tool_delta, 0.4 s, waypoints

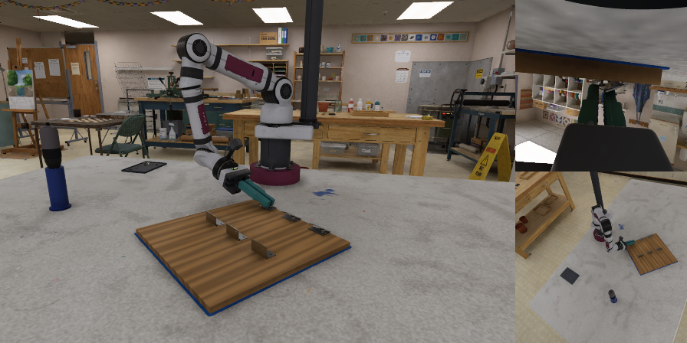R 28 264 717, 70 33 -63, 66 1 75, 5. Camera 295, 0 26 97, 100 -2 0

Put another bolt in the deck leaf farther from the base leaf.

R500500500500500500506
